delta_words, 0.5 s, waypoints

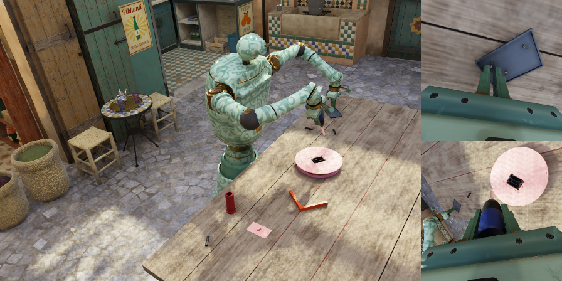R 422 880 1479, 31 88 37, -56 48 -68, 37. L 670 1146 2062, 0 100 0, -63 0 -77, 8. Base. Camera 1173, -6 54 84, 99 11 0

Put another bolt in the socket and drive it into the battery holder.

R up 1 tipaway 0 close 17 L left 1 down 5 ccw 14 open 1 B500500500
